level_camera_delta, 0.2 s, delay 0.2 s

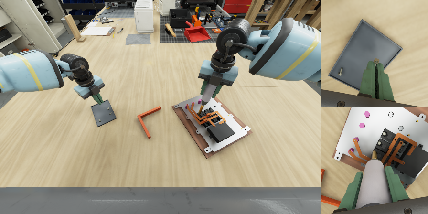R 192 345 340, 0 100 0, 91 0 -41, 36. L -310 467 400, 7 100 -3, 59 -1 80, 3. Base. Head 0 52. Camera 524, 0 79 61, 100 0 0

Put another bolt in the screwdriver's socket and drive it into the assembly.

R500505500501500500484 L556484482498572466498 B500500500
